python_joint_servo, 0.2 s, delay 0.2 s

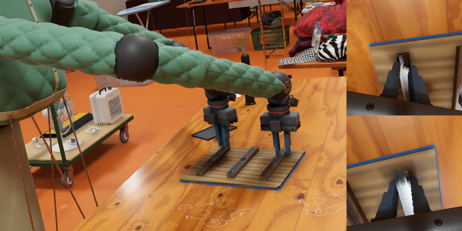R joints 78 -1 -109 60 -91 67 -20, 847 202 24, 0 0 -100, 99 -12 0, 21. L joints 41 48 -63 112 57 -90 119, 648 231 40, 0 0 -100, 89 -46 0, 15. Torso joints 761. Camera 1191 -1274 635, -41 87 -29, 91 38 -15
right.servo_j([1.370, -0.017, -1.908, 1.051, -1.591, 1.172, -0.345])
right.gripper.move(0.021)
left.servo_j([0.714, 0.845, -1.091, 1.960, 0.997, -1.571, 2.074])
left.gripper.move(0.015)
torso.move(0.761)

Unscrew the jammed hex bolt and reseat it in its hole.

right.servo_j([1.369, -0.017, -1.909, 1.050, -1.591, 1.172, -0.343])
right.gripper.move(0.000)
left.servo_j([0.714, 0.846, -1.090, 1.960, 0.998, -1.571, 2.074])
left.gripper.move(0.000)
